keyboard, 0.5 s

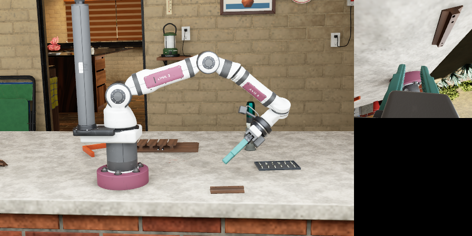R 151 411 1464, -74 65 -18, -8 -34 -94, 26. Camera 487, 0 18 98, 100 2 0

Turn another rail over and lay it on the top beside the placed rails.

> a1 f10 s69 i16 q3 j6
